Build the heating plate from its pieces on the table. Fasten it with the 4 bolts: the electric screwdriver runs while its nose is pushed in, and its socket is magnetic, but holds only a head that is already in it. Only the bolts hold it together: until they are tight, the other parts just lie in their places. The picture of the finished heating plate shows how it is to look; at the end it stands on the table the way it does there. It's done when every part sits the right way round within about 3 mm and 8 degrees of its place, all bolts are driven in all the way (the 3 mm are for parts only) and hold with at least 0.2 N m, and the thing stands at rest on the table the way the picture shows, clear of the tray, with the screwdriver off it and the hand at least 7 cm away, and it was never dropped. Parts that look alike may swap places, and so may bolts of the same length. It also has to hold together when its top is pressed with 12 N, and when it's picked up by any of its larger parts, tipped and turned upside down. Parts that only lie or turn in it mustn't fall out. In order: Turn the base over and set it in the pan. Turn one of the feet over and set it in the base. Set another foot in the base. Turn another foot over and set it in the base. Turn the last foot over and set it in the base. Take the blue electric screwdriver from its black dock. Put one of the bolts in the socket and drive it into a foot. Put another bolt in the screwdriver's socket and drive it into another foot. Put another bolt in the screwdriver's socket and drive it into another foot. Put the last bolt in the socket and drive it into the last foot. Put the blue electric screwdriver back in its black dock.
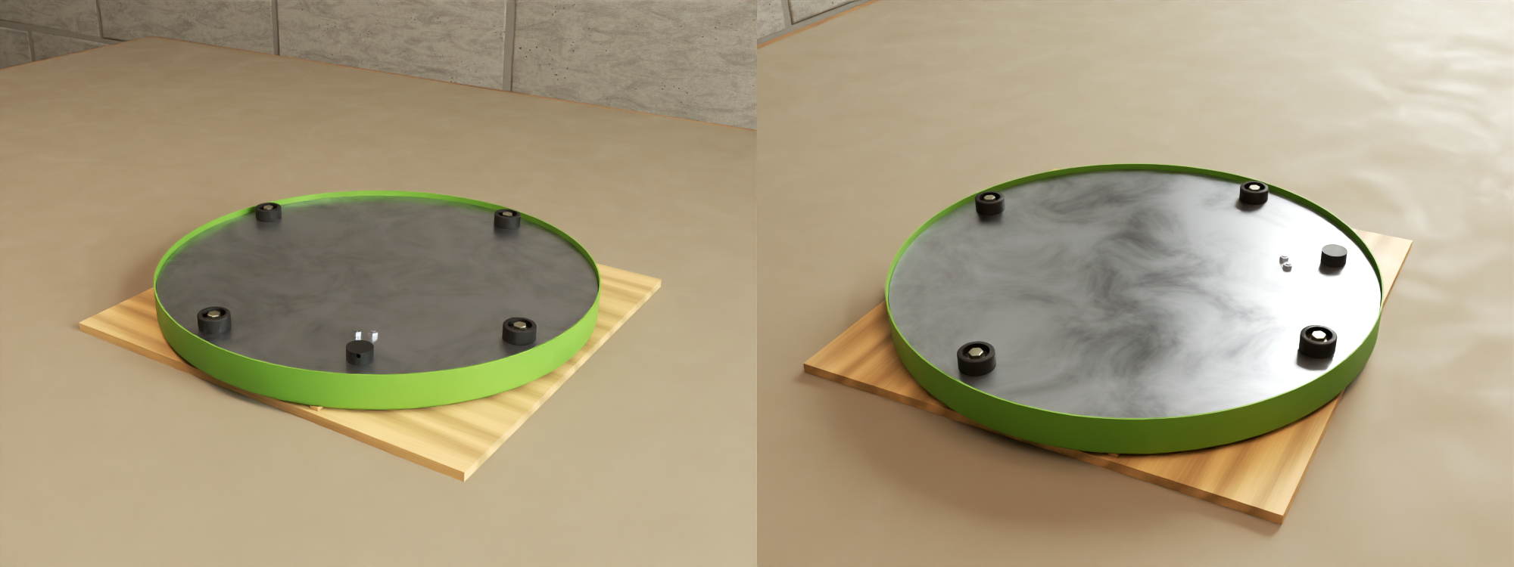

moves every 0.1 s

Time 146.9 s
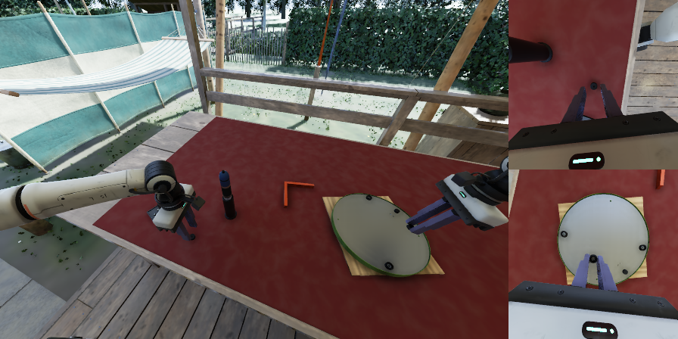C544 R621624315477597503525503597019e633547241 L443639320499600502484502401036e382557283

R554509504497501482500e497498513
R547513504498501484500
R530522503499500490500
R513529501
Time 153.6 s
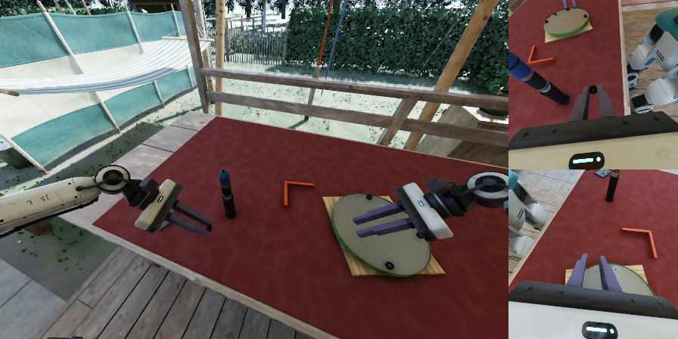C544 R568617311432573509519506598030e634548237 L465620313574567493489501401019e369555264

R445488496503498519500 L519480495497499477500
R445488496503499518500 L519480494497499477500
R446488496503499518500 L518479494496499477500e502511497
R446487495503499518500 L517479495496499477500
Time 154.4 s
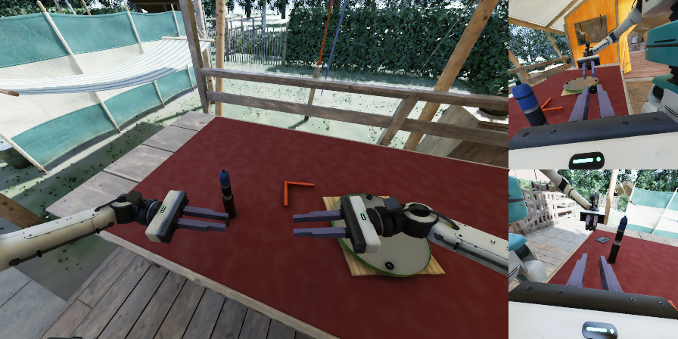C544 R520604307404525510511505599030e628564244 L483602308600505492492498400019e373569261

R448487496504499517500 L515496497
R451488497503499515500 L514499498
R455490498502499513500 L511500499
R465495499501500508500 L508499499
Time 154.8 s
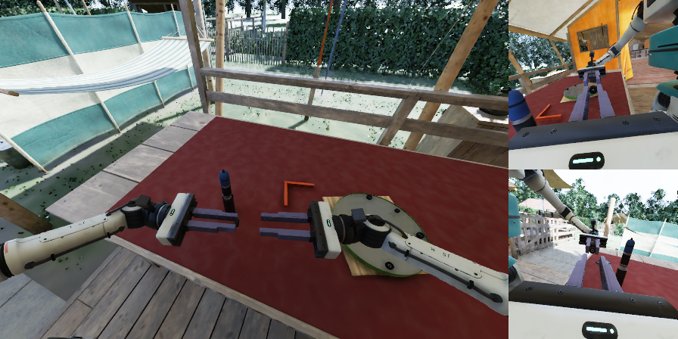C544 R499599305400501508508503600030e617580249 L489601307600501492493498400019e375572262

R475498500e488509511 L506499499500500500500
R484500501 L505500500
R490500501 L504501500
R493501501 L503500500
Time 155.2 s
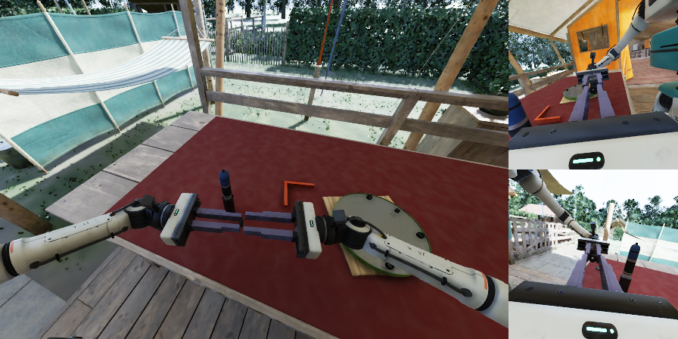C544 R490598305400499509509503600030e613583253 L491601307600501492493498400019e376573263

R494500501500500500484 L503500499
L502500500
hold
L502500499
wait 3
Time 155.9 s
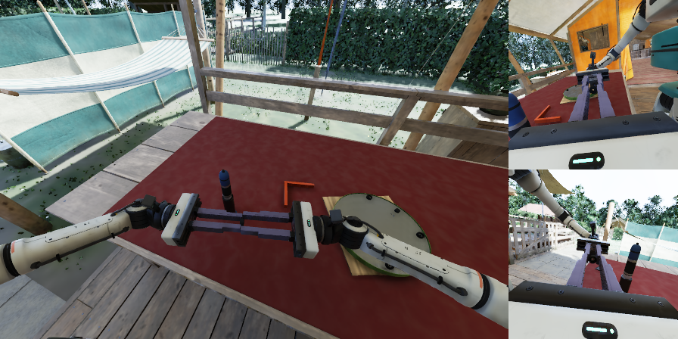C544 R489598306400499509509503600030e612583253 L491601307600501493493498400019e376573263

hold
hold
hold
hold
R498500500500499500494
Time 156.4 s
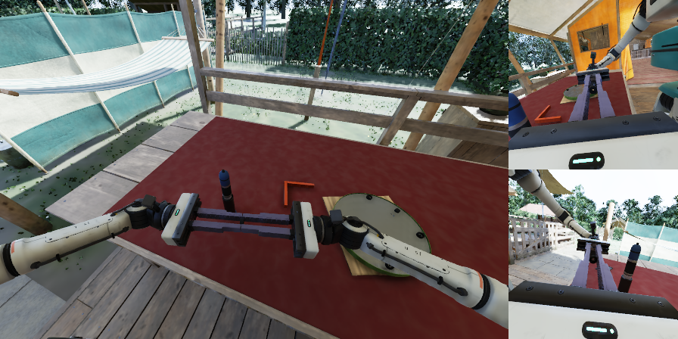C544 R489598306400499509509503600019e612583253 L491601307600501493493498400019e376573263

hold
R498499500500500500500
hold
hold
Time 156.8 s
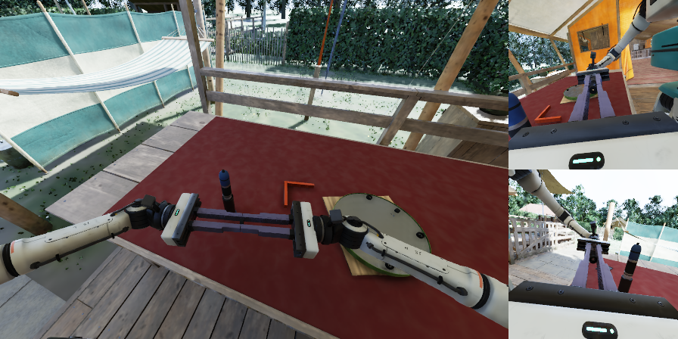C544 R489598306400499508508503600019e612583253 L491601307600501493493498400019e376573263

hold
L502500499500501500514
L502500499500501500513
hold
hold
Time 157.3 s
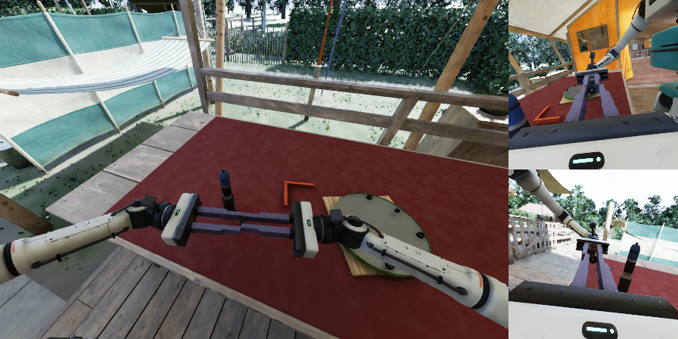C544 R489598306400499509509503600019e612583253 L492601307600501492492498400032e376573263

hold
hold
hold
R506500497 L495500501
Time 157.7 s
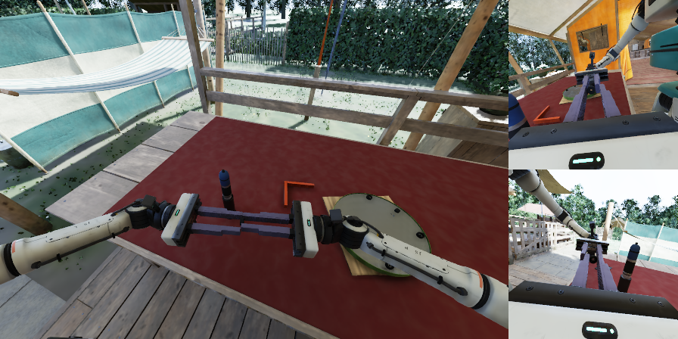C544 R489598306400499509509503600019e612583253 L491601307600501492492498400032e376573263

R518501497500499498500 L486499502
R532506503499500491500 L483496502
R542511509497501483500 L487492501
R547515514495501476500 L493493500
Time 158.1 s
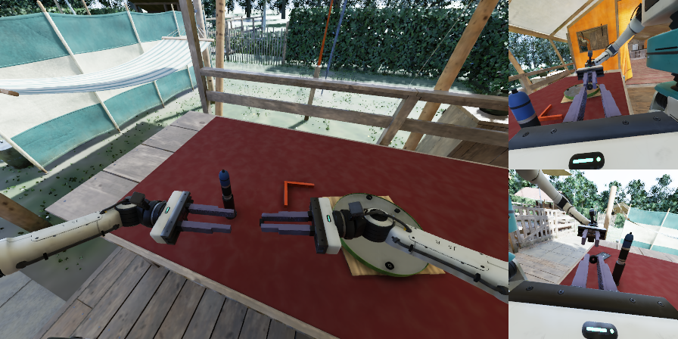C544 R504602308402518510510504599019e620574251 L485599307600501492492498400032e373570261

R549518517495502472500
R551519518495502471500
R552519517495502471500
R553518517495502471500
